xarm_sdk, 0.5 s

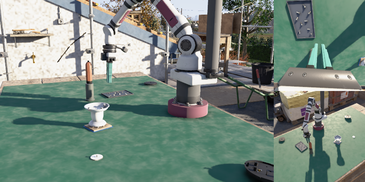R 264 -318 100, 6 3 -100, -3 100 2, 11. Camera 615 1044 391, -33 -91 -24, -94 34 -1
arm.set_servo_cartesian([263.9, -317.9, 100.0, 178.6, 3.5, -178.3])
arm.set_gripper_position(121)

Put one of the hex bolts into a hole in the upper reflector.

arm.set_servo_cartesian([235.6, -406.7, 44.0, 179.9, 3.7, -182.9])
